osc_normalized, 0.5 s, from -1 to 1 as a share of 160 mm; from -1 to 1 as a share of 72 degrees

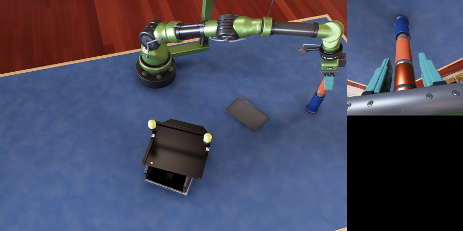R 343 554 178, 15 27 -95, -85 53 2, 52. Camera 962 -178 1086, -55 15 -82, 26 97 0

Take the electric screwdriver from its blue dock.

[0.000, 0.000, 0.000, -0.001, 0.002, 0.000, 0.99]
